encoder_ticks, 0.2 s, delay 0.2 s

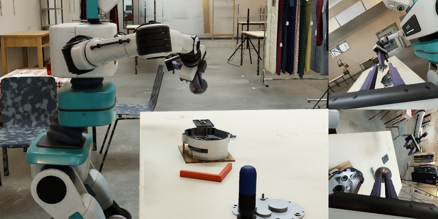R joints 106 47 -103 120 -77 31 -80, 437 21 246, 21 77 -60, 41 49 77, 12. L joints 72 82 -85 97 0 75 -123, 400 230 290, 0 -100 1, -94 0 -34, 40. Torso joints 310. Base. Camera 242 -1693 519, 4 98 -21, 100 -4 -1
3254,2582,875,3416,1177,2397,1132,12,2863,2977,1082,3146,2044,2904,645,40,310,0,0,2048

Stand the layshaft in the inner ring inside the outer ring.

3350,2499,812,3392,1155,2513,1317,6,2863,2977,1082,3146,2044,2904,645,40,310,0,0,2048
